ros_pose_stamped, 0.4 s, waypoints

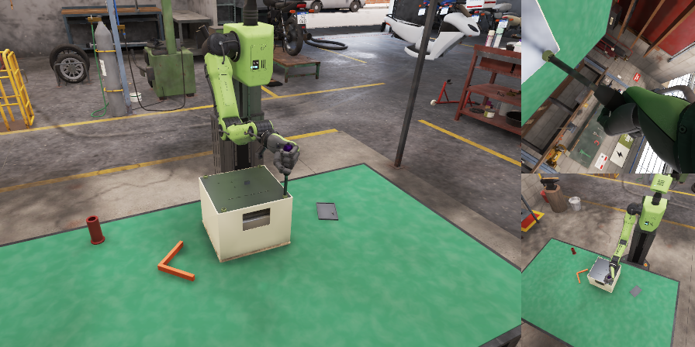R 727 -230 342, 78 -62 -6, 62 78 -5, 0, tips 35 64 102, 20 38 67, 5 37 67, -9 34 61. Base. Camera 1509 -718 846, -77 41 -49, 46 89 1
pose: {position: {x: 0.7273, y: -0.2300, z: 0.3421}, orientation: {x: 0.226, y: 0.694, z: -0.241, w: 0.640}}
gripper: {position: 0.0000}
thumb: {thumb_x: 0.0351, thumb_y: 0.0639, thumb_z: 0.1024}
index: {index_x: 0.0198, index_y: 0.0378, index_z: 0.0671}
middle: {middle_x: 0.0052, middle_y: 0.0367, middle_z: 0.0670}
ring: {ring_x: -0.0092, ring_y: 0.0339, ring_z: 0.0612}
base: {forward: 0.0000, left: 0.0000, turn_left: 0.000}

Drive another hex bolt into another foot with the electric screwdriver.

pose: {position: {x: 0.7263, y: -0.2308, z: 0.3366}, orientation: {x: 0.226, y: 0.693, z: -0.241, w: 0.641}}
thumb: {thumb_x: 0.0341, thumb_y: 0.0649, thumb_z: 0.1017}
index: {index_x: 0.0210, index_y: 0.0468, index_z: 0.0571}
middle: {middle_x: 0.0051, middle_y: 0.0447, middle_z: 0.0619}
ring: {ring_x: -0.0095, ring_y: 0.0429, ring_z: 0.0533}
